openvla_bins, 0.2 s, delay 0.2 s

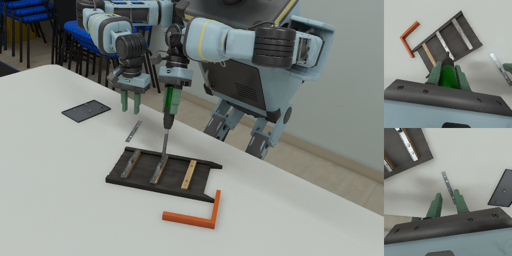R -196 -62 1277, -8 86 51, -95 -22 23, 30. L -64 -54 1162, -16 99 7, -56 -15 81, 31. Base. Camera 1461, 8 -86 -50

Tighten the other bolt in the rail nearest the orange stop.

128 128 128 128 128 128 69 145 131 108 155 133 124 0 128 128 128
